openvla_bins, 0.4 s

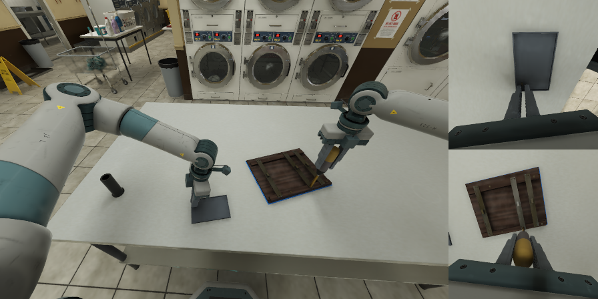R 368 55 600, 0 72 69, 100 4 -4, 35. L -119 207 646, -24 74 62, 29 67 -69, 10. Base. Camera 621, 0 -72 -70

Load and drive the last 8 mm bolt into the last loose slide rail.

128 128 128 128 128 128 50 128 130 130 127 128 128 15 128 128 128
